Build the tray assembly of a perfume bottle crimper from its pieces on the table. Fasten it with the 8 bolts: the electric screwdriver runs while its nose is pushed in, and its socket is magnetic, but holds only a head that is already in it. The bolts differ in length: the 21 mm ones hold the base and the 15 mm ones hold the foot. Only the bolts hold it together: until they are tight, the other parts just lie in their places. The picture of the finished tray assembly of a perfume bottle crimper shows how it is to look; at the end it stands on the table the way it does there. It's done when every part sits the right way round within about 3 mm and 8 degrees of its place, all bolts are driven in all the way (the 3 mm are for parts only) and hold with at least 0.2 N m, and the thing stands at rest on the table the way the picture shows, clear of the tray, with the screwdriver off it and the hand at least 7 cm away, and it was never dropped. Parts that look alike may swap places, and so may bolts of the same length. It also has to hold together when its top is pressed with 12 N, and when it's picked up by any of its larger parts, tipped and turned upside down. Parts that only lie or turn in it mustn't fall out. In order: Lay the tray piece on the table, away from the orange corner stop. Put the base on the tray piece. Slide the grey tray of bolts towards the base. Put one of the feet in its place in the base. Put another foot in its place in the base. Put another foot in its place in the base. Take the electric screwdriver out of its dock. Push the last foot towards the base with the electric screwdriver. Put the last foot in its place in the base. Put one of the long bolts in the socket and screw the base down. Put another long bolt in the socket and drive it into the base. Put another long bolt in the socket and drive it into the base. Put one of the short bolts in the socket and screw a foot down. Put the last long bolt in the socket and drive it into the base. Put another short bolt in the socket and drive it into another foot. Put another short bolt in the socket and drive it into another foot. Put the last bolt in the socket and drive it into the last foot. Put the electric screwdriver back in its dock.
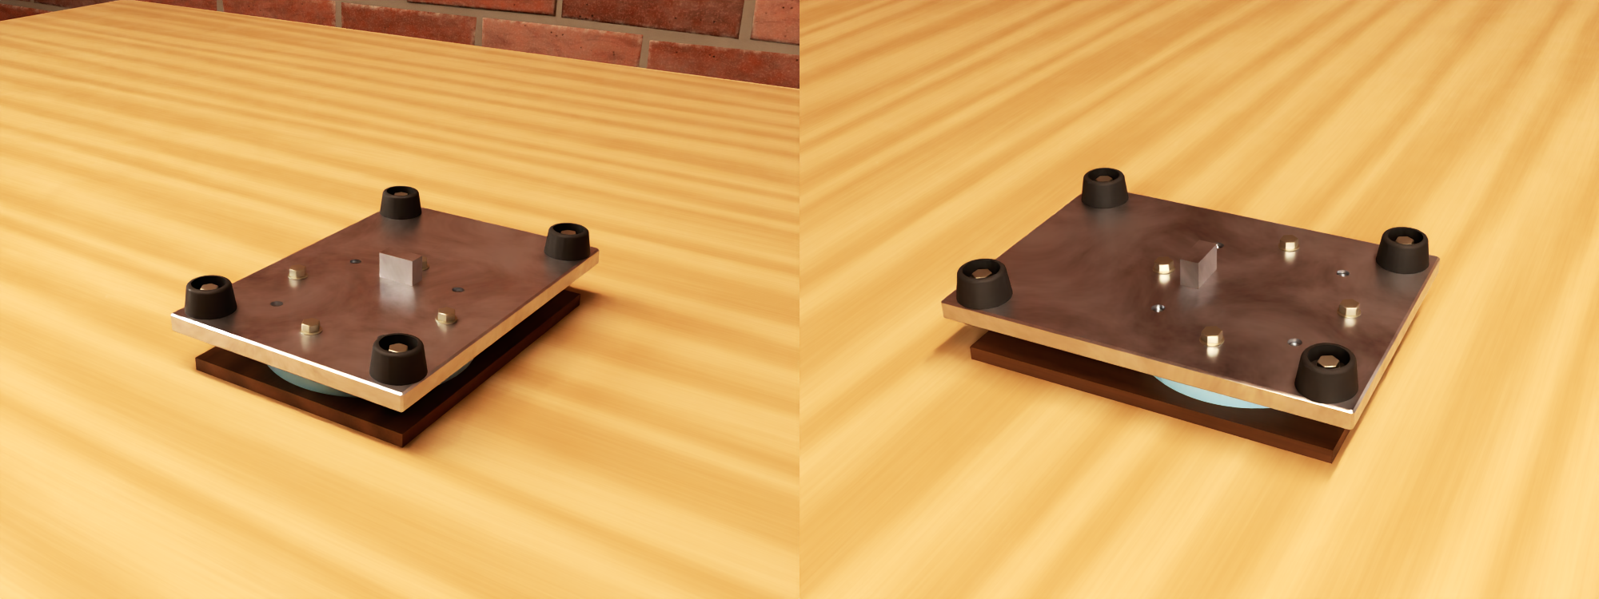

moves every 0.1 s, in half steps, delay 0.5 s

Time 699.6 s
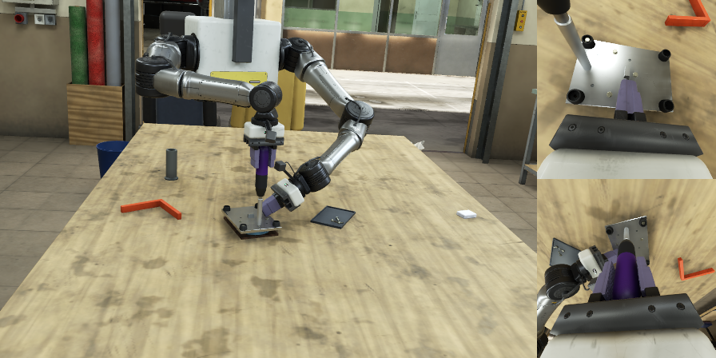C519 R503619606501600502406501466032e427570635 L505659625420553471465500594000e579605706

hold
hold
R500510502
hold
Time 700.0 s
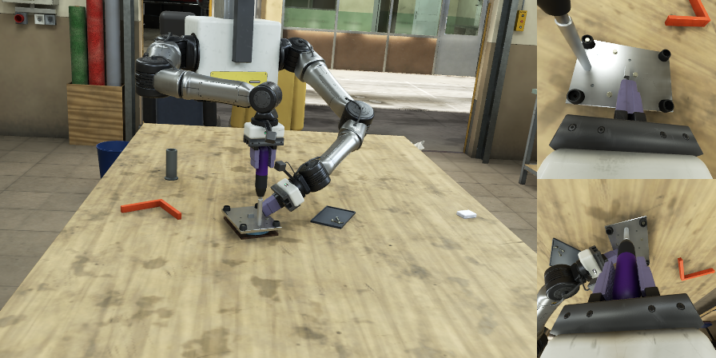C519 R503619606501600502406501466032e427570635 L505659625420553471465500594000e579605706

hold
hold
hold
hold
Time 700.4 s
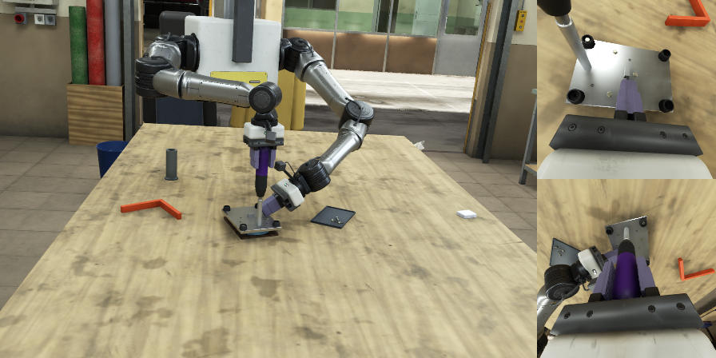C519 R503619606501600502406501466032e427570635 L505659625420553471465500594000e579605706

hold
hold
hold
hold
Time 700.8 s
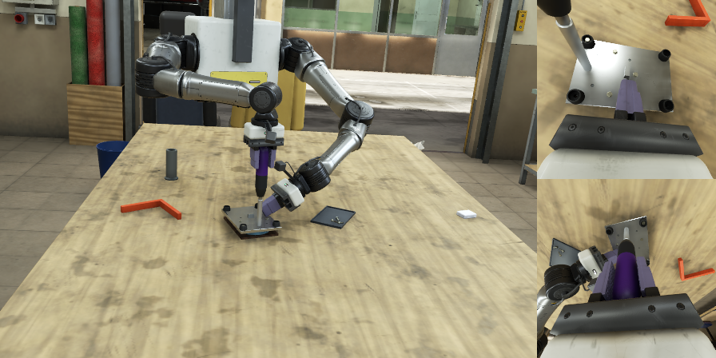C519 R503619606501600502406501466032e427570635 L505659625420553471465500594000e579605706

hold
hold
hold
hold
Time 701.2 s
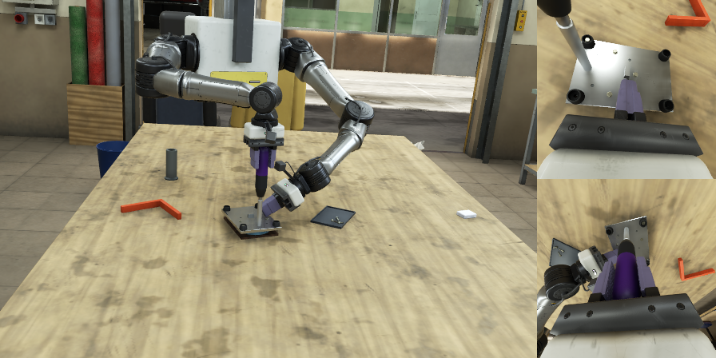C519 R503619606501600502406501466032e427570635 L505659625420553471465500594000e579605706

hold
hold
hold
hold
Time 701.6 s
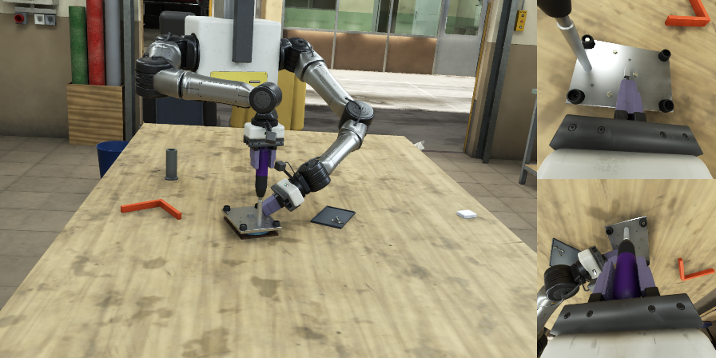C519 R503619606501600502406501465032e427570635 L505659625420553471465500594000e579605706

hold
hold
hold
hold
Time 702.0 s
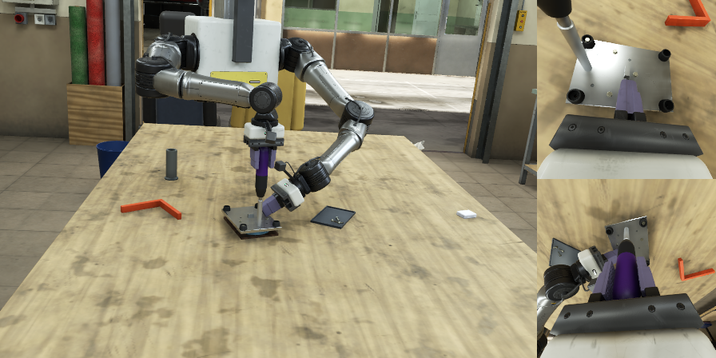C519 R503619606501600502406501466032e427570635 L505659625420553471465500594000e579605706

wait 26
R498504501
R498498501
R500496502
R500496502
R500494500
R500490500
R500484500
R500476500
R500468500
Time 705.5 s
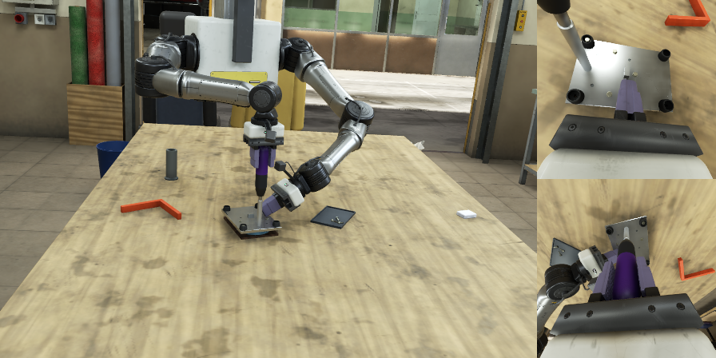C519 R503619607501600501406501466032e426570635 L505659625420553471465499594000e579605706

R500456500 L500506502
R500456500 L500502502
R500466502 L500494500
R500482502 L502482500
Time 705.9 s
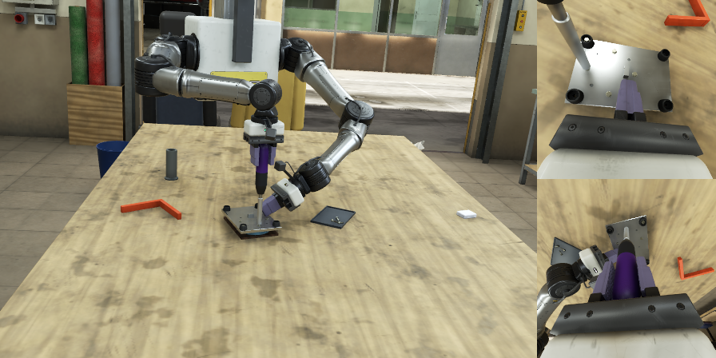C519 R503616607501600501406501466032e426568634 L505659625420553471465499594000e579605706

L502468499
L502470499
L500478500500502500507
L505488503495506495500
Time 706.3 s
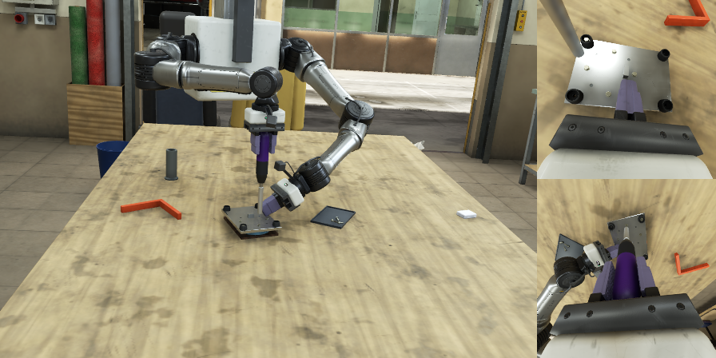C519 R503608607501600501406501466032e426564634 L505659625420553471465499594000e580605706

L517498504489512487510
L538504505481522477500
L551508509473532467500
L561510511469538459500
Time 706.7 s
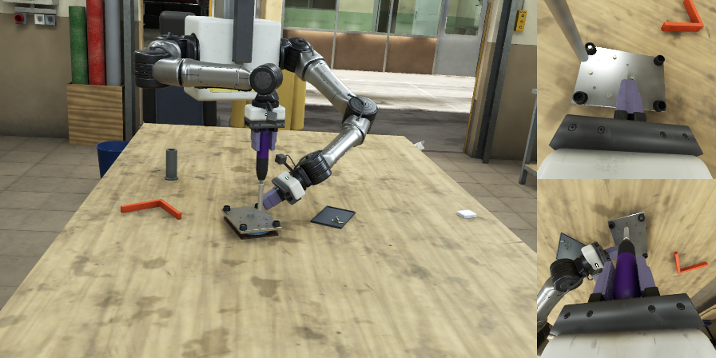C519 R503607607501600501406501466032e426564634 L505653625421553471466500594000e582601705

L561510511467540459500e523460499
L563508512469540457500
L564508510470540455504
L564508510472542456500
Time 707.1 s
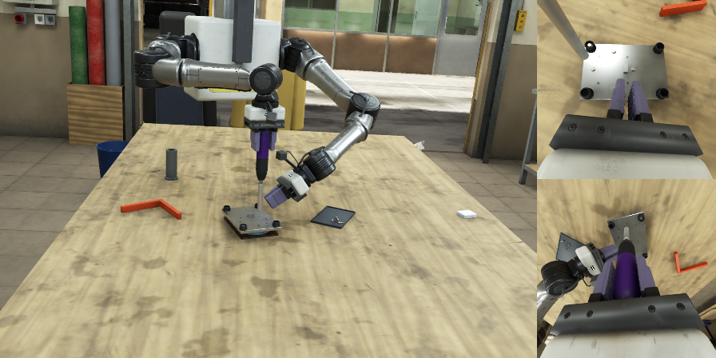C519 R503607607501600501406501466032e426564634 L512654627426562475481517597010e585597706

L566508510474540456500
L566506510476540455500
L565506512477540453504
L566506510479540452504
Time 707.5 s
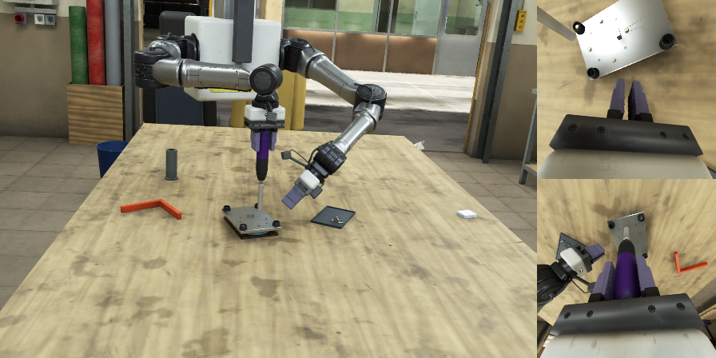C519 R503607607501600501406501466032e426564634 L526656629441578478519539590010e590589706

L566508510481540452504
L568506509483538451500
L570504509484538449497
L570504509484538449500
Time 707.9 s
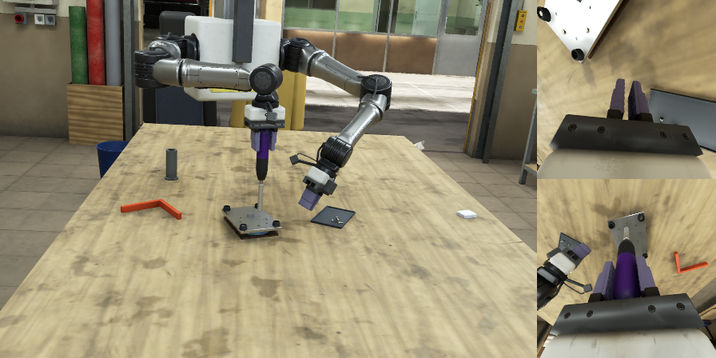C519 R503607607501600501406501466032e426564634 L540657632462590477557542571010e594581707

L568506509486536449500
L550508506491526461500e499480498
L526514502495514478500
L511512499498506491500
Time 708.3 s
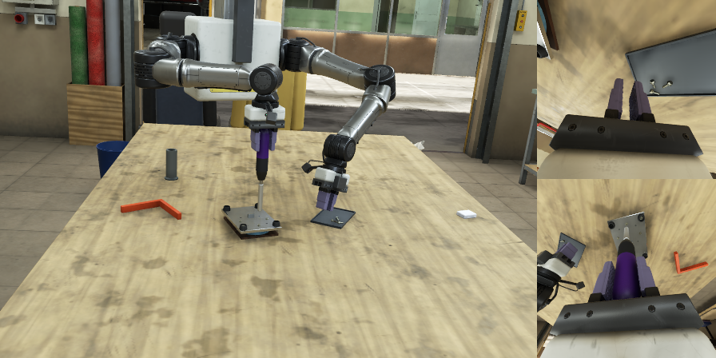C519 R503607607501600501406501466032e426564634 L554659634489595472586523545013e596573708

hold
hold
hold
hold
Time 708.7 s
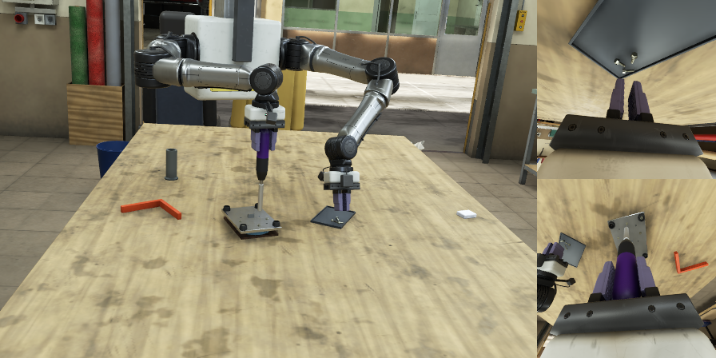C519 R503607607501600501406501466032e426563634 L565660635509593465597500525011e597569708

hold
hold
hold
hold
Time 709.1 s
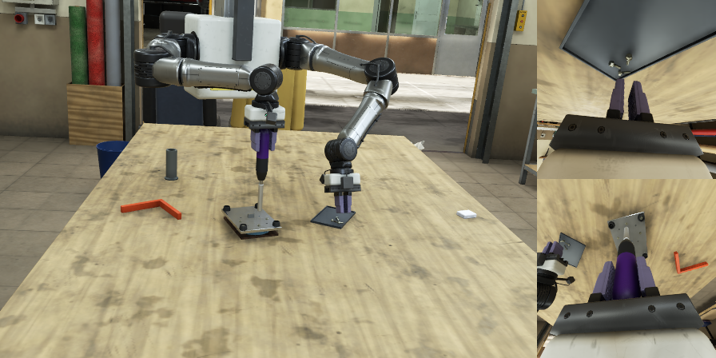C519 R503607607501600501406501466032e426563634 L566661635510593465597499525011e597570708

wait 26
L498508501500498500500
L497516505500496500503
L496524509500494500500
L496528509498494500500
L497526505
L498520501500500500496
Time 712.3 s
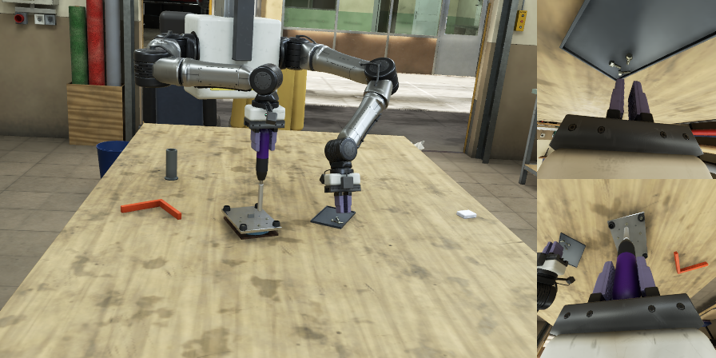C519 R503607607501600501406501466032e426563634 L566661635510593465597499525011e597570708

L500508498500500500500
hold
hold
L502504500500500500496
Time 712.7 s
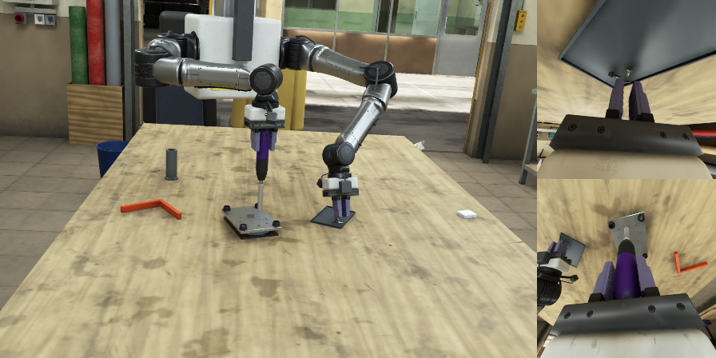C519 R503607607501600501406501466032e426563634 L565667637511593464596499529014e596574708

hold
L502502500500500500497
hold
hold
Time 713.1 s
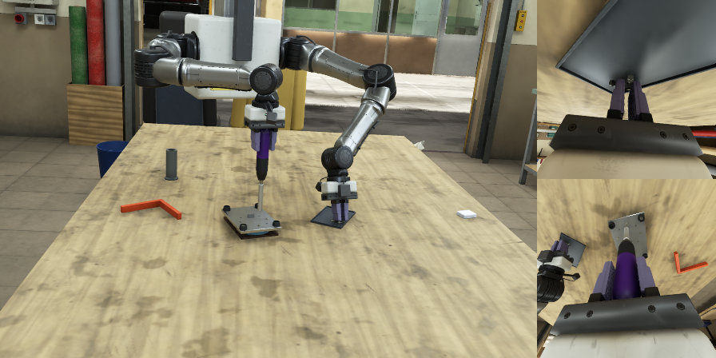C519 R503607607501600501406501466032e426563634 L565668637511593464596499529010e595575707

hold
hold
hold
hold
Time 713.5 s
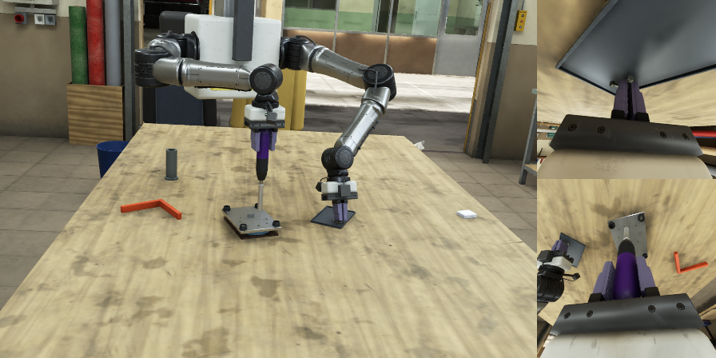C519 R503607607501600501406501466032e426563634 L565668637511593464596500529003e596575708

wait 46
R500494502 L500498500
R496488509 L500488500
R488480524 L498470500500498500500
R475470541 L494444499501496504500
R467458558 L477434501502488515500
R462450569 L448448503508474535500
R458450576 L424468506510460550500
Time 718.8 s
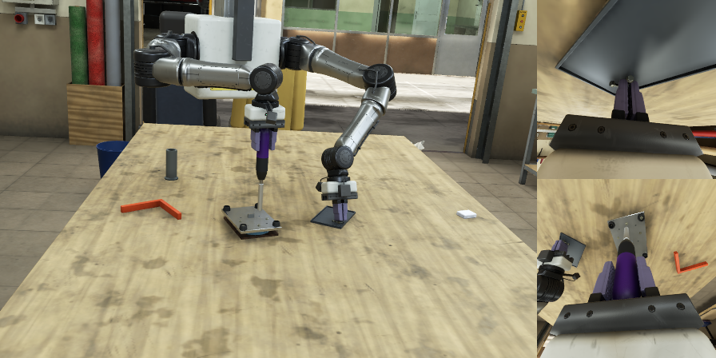C519 R503607608501600501406501466032e426563634 L565667637511593464596500529003e596574708

R453460581 L414480505513454557500
R468472579 L414484505515454557500
R505490563 L416484506517454556500e498526501
R535500544 L418484506521454557500
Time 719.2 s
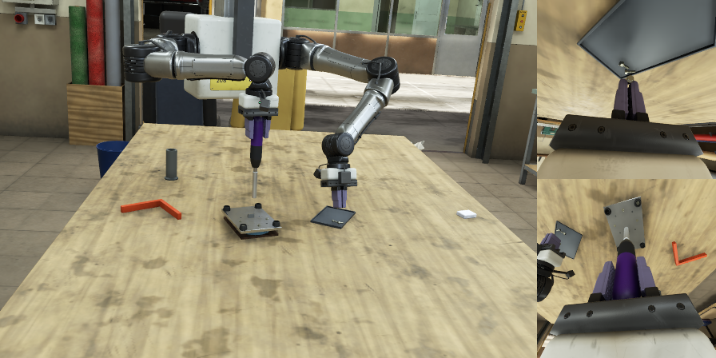C519 R497599619501600501406502466032e416559634 L559656637503594467592510538003e598569709

R541504525 L419486505523454555500
R526502511 L417494502524454553500
R511500505 L415504504526454554500
L417508504528456554500
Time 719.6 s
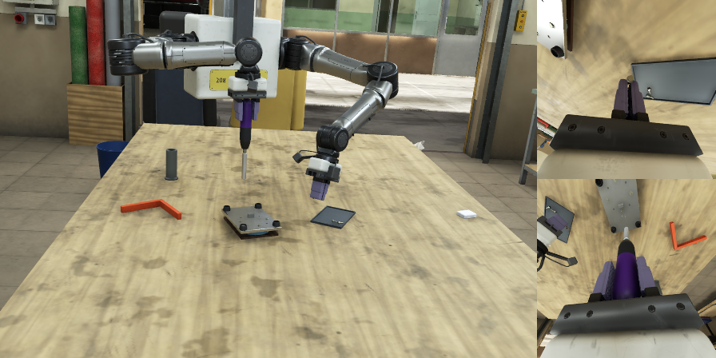C519 R491593635501600501406501466032e410557635 L541652639474593474563537568003e598574710

R500498500 L420508505530458553500
L421508503533458551500
L423508504535460550500e473554502
L431508504532466545500
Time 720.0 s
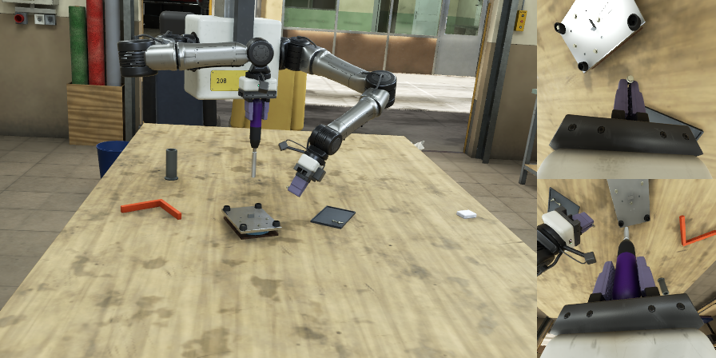C519 R497594638501600501406501466032e416557634 L523651640448582476520539590003e596583710

L450506502522474534500
L471504501514484520500
L487500501506494508500
L498498500501498502500
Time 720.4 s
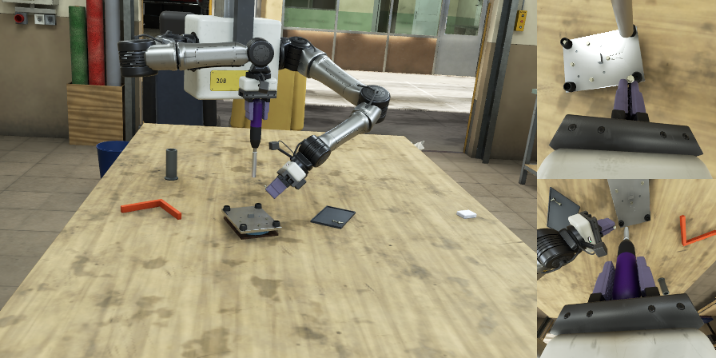C519 R497594638501600501406501466032e416557634 L506652641427564474479515597003e591595711

L500500498
hold
hold
hold
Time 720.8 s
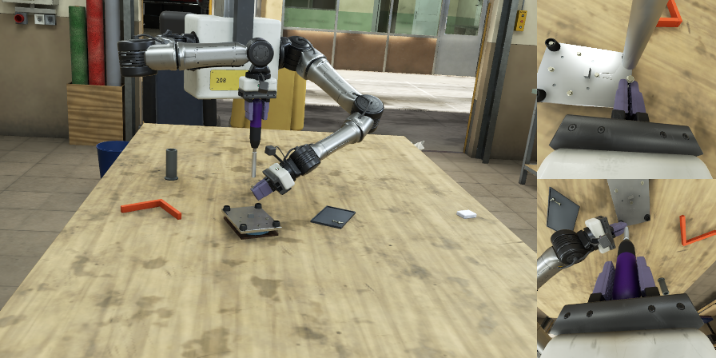C519 R497594638501600501406502466032e416557634 L498653641421554472465499594003e588601711

hold
hold
hold
hold
hold
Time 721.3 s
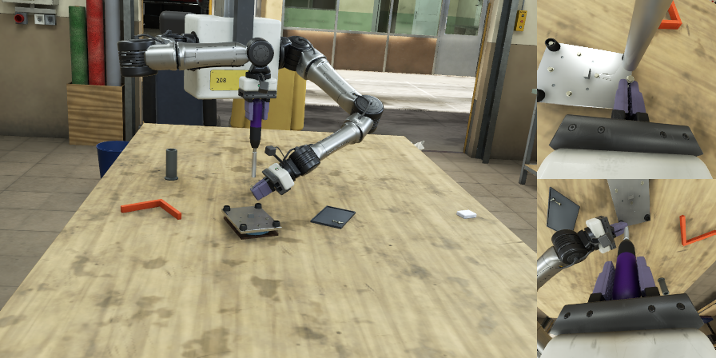C519 R497594638501600501406502466032e416557634 L498653641421554471465499594003e588601711

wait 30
R500504502
R499510504
R497520505
R496524507
R497524505
R497518503
R498510501 L500498500
R500504500
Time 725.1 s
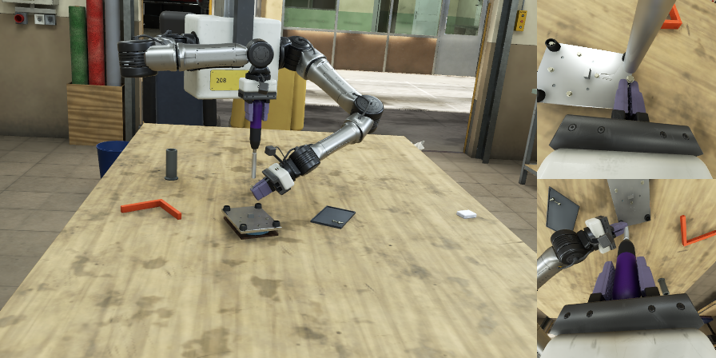C519 R497596639501600501406502466032e416559634 L498653641421554471465499594003e588601711

R500502498
R501502496
hold
R502498499
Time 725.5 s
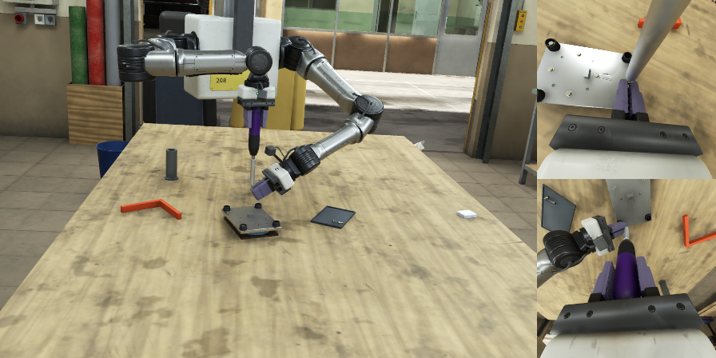C519 R496601640501600501406501466032e415561634 L498653641421554471465499594003e588601711

R504498501
R501498502
R500500502
R498500501
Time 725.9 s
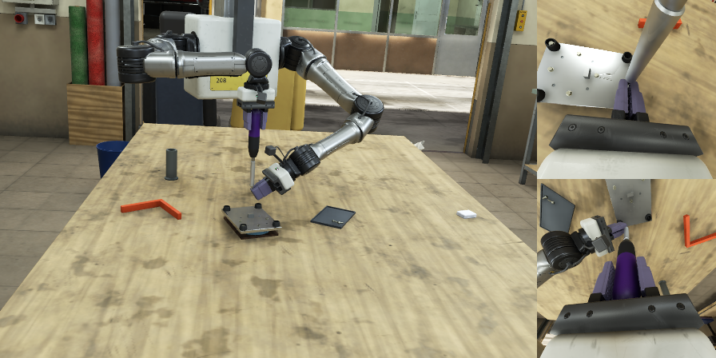C519 R496601640501600502406502466032e415561634 L498653641421554471465499594003e588601711

R498500501
R498500500
R499500498
R499500496
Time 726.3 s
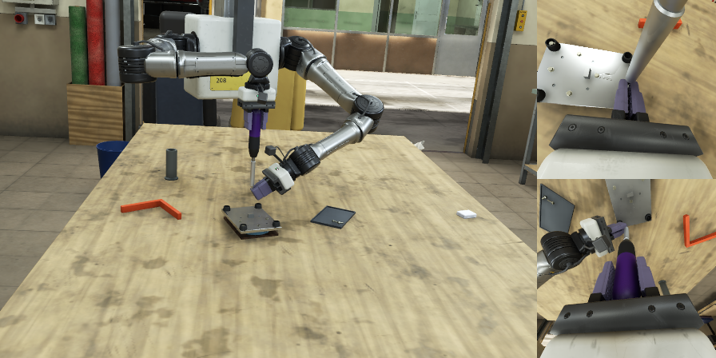C519 R497601640501600501406501466032e415561634 L498653641421554471465499594003e588601711

hold
R501500496
R502500499498510500500
R502500500498526500500
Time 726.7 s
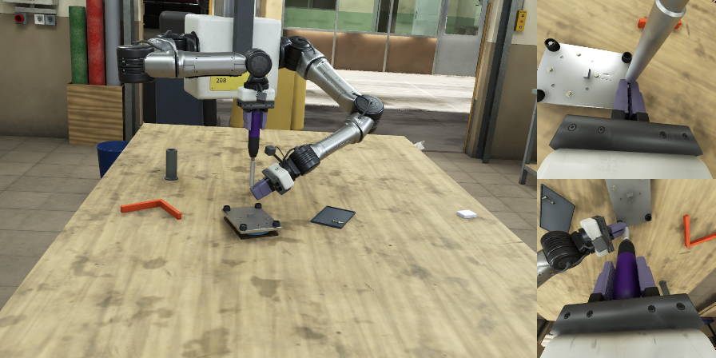C519 R496601640501600501406502466032e415561634 L498653641421554471465499594003e588601711

R501500502498534500500e500492500
R500500500498538500500
R500500500500538500500
R500498498500538500500
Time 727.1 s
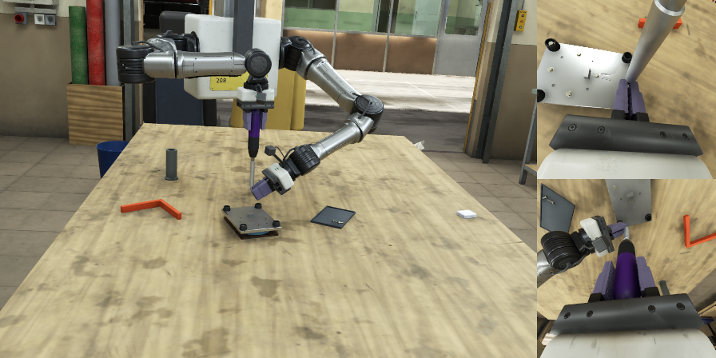C519 R496601640501600502406502466032e415562634 L498653641421554471465499594003e588601711

R500496500498538500500
R500498500498538500500
R502498499500536498500
R502498499500536500500
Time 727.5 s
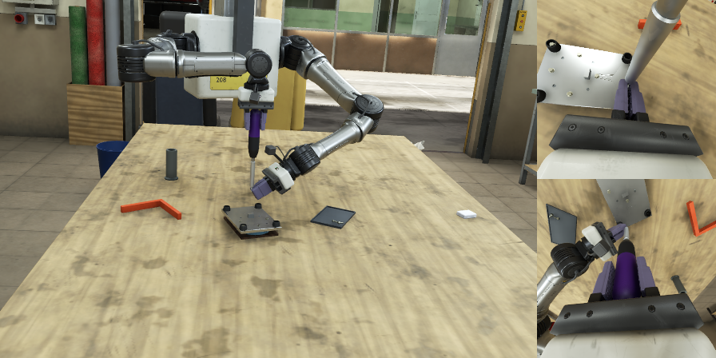C519 R496602640501600501400501491032e415561634 L498653641421554471465499594003e588601711

R502498500500538500500
R500498500499538498500
R500498500499538498500 L500500500
R500498498500538498500
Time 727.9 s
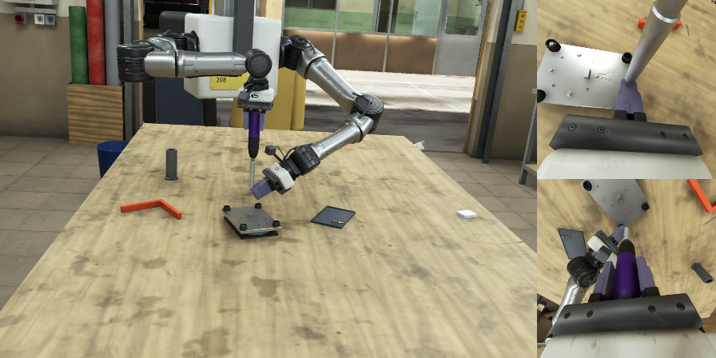C519 R496602640501600501402501519032e415561634 L498653641421554471465499594001e588601711

R500498498499538498500
R500498500499536498500
R500498500498536500500
R500498498498538500500e500492500
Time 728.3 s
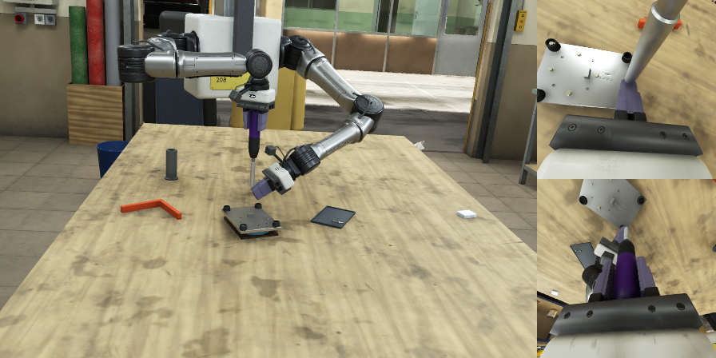C519 R496602640502600501411501545032e415561634 L498653641421554471465499594000e588601711

R500500498498538500500
R500498498500538500500
R500500498499538498500
R500500498499536498500
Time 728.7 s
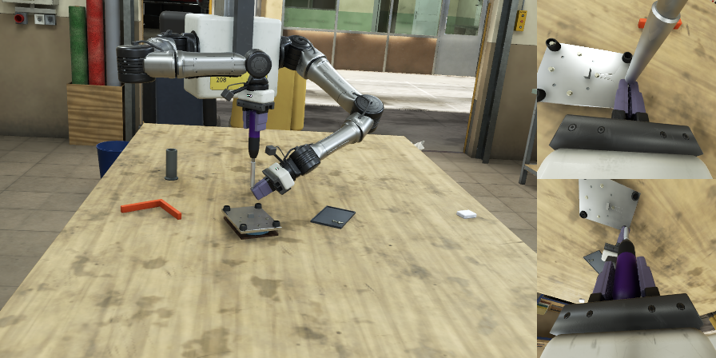C519 R496602641502600500426501568032e415561634 L498653641421554471465499594002e588601711

R500500498498536500500
R502500499498538500500
R502500500498528500500
R500498500
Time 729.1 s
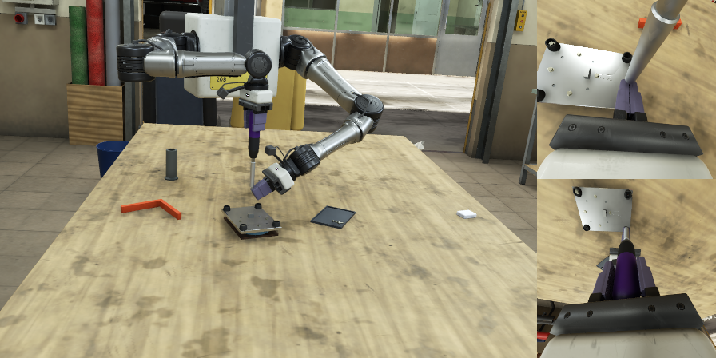C519 R496602641502600500448500586032e415561634 L498653641421554471465499594002e588601712

hold
hold
hold
hold
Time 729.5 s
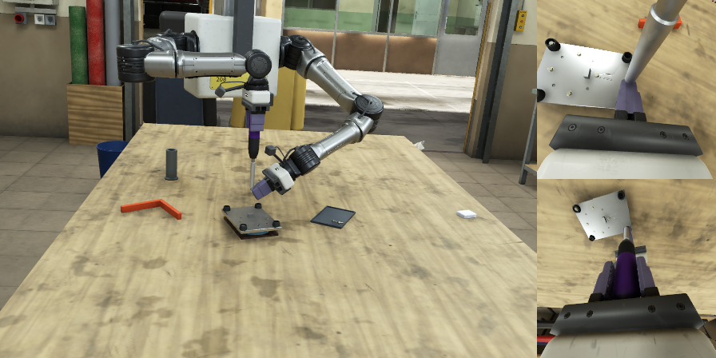C519 R497602641502600500473500596032e415561634 L498653641421554471465499594000e588601712

hold
hold
hold
hold
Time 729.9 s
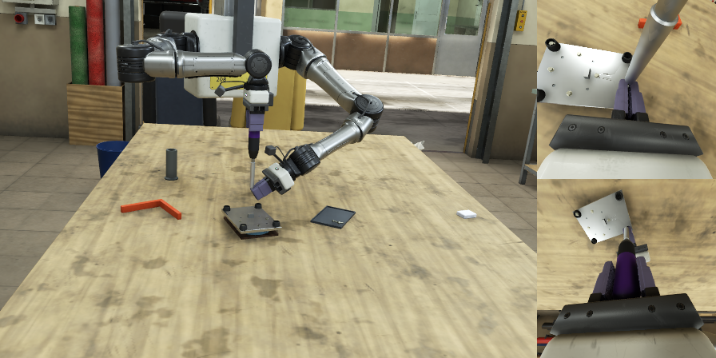C519 R496602641502600500475500597032e415561634 L498653641421554471465499594003e588601711

hold
R500500498
R500502498
R500504498 L500500500500500500514
L500500500500500500510
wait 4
R500496500500498500500
